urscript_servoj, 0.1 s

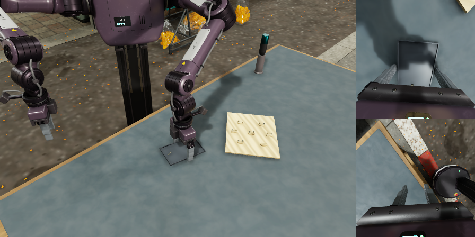R joints 114 54 -124 94 -75 13 38, 504 -332 155, 0 0 -100, -100 0 0, 44. L joints 93 15 -124 72 -58 12 74, 549 108 12, 0 0 -100, 97 24 0, 103. Torso joints 695. Base. Camera 1271 -79 772, -75 18 -64, 24 97 -1
servoj([1.9970, 0.9422, -2.1575, 1.6424, -1.3130, 0.2268, 0.6592]) # right
rq_move(153) # right
servoj([1.6184, 0.2579, -2.1720, 1.2555, -1.0143, 0.2162, 1.2927]) # left
rq_move(17) # left
set_torso([0.695])
set_base([0.000, 0.000, 0.0000])

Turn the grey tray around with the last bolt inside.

servoj([1.6173, 0.2578, -2.1725, 1.2556, -1.0144, 0.2161, 1.2927]) # left
rq_move(1) # left
set_base([0.000, 0.000, -0.0002])
